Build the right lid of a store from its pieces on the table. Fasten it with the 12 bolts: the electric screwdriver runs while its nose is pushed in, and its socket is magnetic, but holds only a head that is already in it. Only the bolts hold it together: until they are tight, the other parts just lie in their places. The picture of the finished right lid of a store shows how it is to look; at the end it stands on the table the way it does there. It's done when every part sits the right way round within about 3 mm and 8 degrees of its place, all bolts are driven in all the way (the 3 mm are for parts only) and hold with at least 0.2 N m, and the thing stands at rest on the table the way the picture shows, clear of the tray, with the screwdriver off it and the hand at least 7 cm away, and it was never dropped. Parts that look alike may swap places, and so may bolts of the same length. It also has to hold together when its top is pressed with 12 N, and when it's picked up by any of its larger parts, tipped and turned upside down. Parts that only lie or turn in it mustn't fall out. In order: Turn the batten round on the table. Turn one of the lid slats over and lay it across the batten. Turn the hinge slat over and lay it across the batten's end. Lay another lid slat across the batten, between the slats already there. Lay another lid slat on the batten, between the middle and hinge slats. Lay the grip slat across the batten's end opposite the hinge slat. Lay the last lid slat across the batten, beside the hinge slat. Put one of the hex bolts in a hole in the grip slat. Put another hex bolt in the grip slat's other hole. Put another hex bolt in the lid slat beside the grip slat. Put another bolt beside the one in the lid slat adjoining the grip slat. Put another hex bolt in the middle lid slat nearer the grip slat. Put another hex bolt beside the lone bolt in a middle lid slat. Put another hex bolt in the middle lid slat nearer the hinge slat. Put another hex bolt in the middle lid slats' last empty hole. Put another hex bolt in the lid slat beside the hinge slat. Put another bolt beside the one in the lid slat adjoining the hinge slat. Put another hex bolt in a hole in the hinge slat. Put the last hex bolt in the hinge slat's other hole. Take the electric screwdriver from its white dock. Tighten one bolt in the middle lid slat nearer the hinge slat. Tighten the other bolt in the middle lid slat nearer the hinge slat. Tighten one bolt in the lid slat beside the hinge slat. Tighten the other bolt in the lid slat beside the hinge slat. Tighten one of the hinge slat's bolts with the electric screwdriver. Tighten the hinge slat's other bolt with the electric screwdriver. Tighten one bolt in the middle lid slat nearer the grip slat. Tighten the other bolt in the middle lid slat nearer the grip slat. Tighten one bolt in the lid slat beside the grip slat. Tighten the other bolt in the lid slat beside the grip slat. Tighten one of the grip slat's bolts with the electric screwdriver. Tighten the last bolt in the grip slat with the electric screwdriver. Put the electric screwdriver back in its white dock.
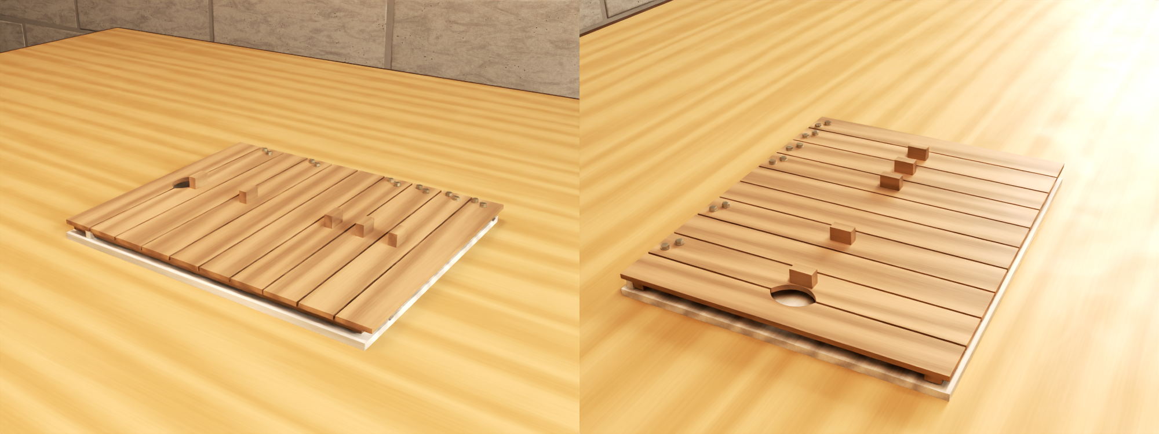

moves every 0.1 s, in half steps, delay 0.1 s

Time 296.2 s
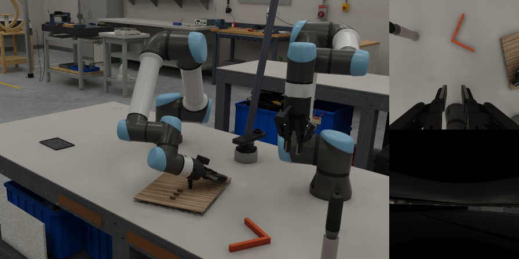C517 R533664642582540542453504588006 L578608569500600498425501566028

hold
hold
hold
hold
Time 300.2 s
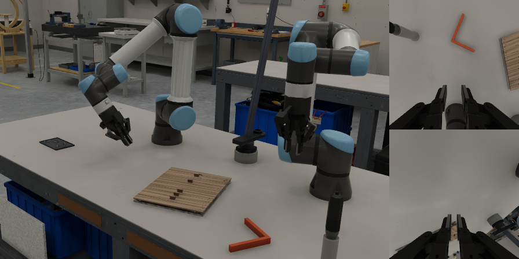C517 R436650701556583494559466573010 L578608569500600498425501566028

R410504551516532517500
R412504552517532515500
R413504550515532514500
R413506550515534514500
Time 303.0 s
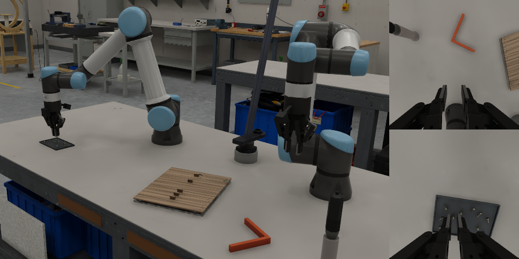C517 R346662756503600505583500444010 L578608569500600498425501566028

hold
hold
hold
hold
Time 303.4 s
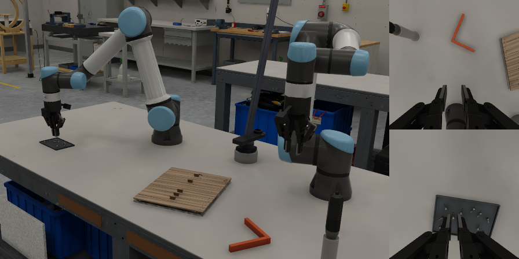C517 R346662756502600505583501444010 L578608569500600498425501566028

hold
hold
hold
hold
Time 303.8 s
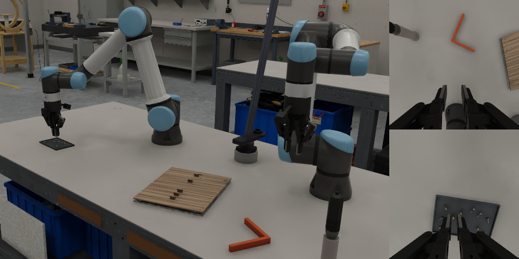C517 R346662756503600505583500444010 L578608569500600498425501566028

hold
hold
hold
hold
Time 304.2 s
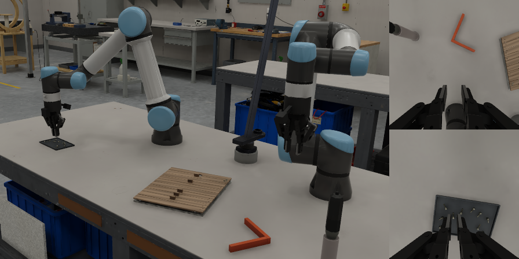C517 R346662756503600505583500444010 L578608569500600498425501566028

hold
hold
hold
hold
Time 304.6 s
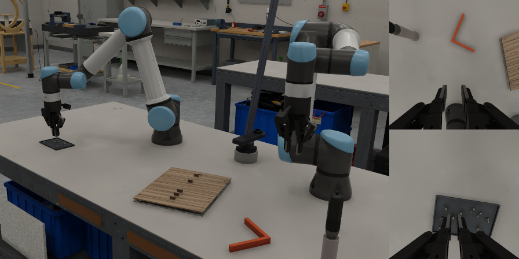C517 R346662756503600505583500444010 L578608569500600498425501566028

hold
hold
hold
hold
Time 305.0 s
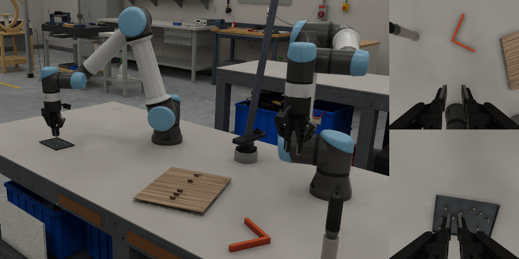C517 R346662756503600505583500444010 L578608569500600498425501566028

hold
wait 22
R498502499
R495508495502502501500
R491516487
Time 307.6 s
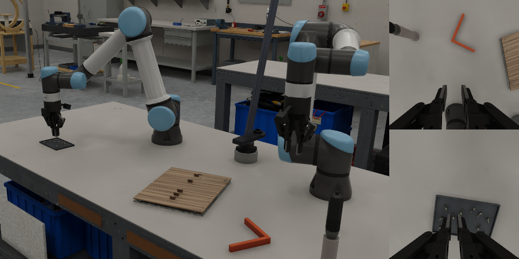C517 R345662756502600505583501444010 L578608569500600498425501566028

R488524484500504500500
R487526486500504500500
R492522490
R497514495
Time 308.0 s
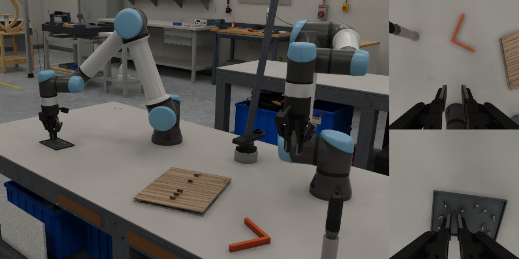C517 R343667753503600505581501442010 L578608569500600498425501566028

R500510500
R500506500
hold
R500502500
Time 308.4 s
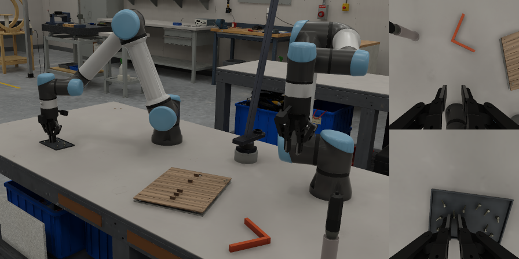C517 R343669753502600505581501442010 L578608569500600498425501566028

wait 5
R500502500500500500490
hold
hold
hold
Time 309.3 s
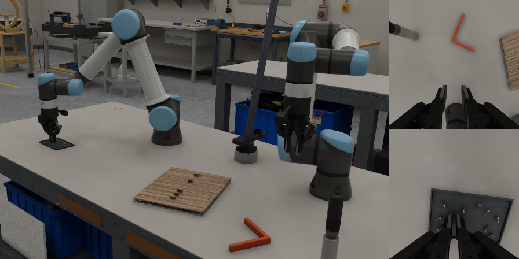C517 R343669753502600505581501442006 L578608569500600498425501566028

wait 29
R500500500
R500490500
R503476497
R515462489499494498500
R532458479495486495500
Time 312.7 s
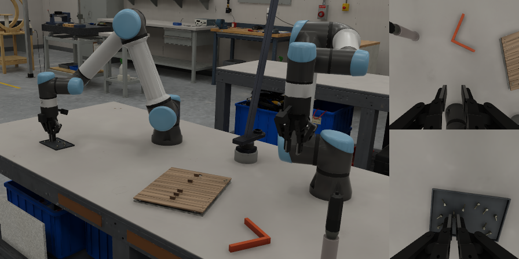C517 R343665752502600505582501442006 L578608569500600498425501566028

R553462464492476492500
R570474452491468487500
R580484446489462487500
R587488444487460486500
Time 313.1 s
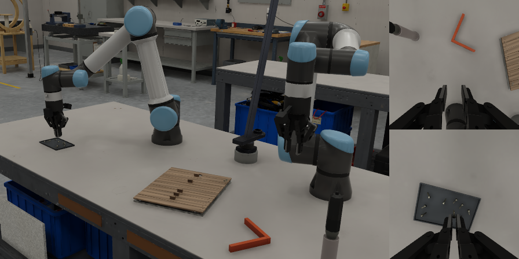C517 R356658744508600501591493460006 L578608569500600498425501566028

R589488444485460486500
R589488443486460484500
R590488441486460484500
R587490442486462484500
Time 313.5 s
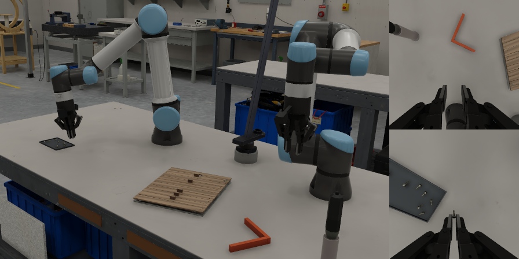C517 R373656733517598495597482487006 L578608569500600498425501566028

R590490441486462484500
R589490443488462484500
R589490443488462484500
R589492443486464484500
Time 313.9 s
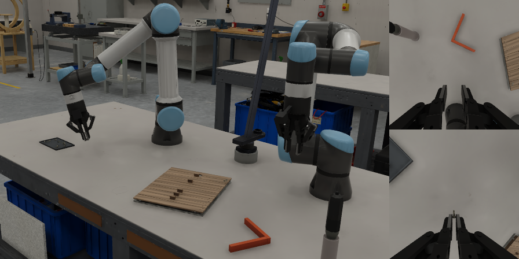C517 R394654719531595493594471520006 L578608569500600498425501566028

R587492442486464484500
R587492442486466484500
R587494444486466484500
R587494442484466483500
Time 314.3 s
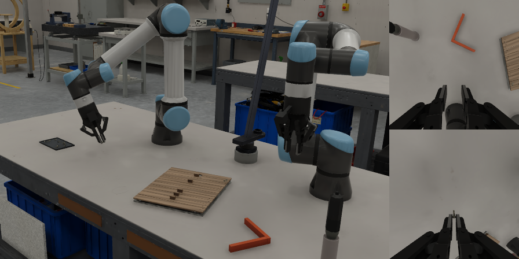C517 R411652708541591494583465544006 L578608569500600498425501566028

R587496442486466482500
R589496443486466482500
R590496441486468482500
R587496442486468482500
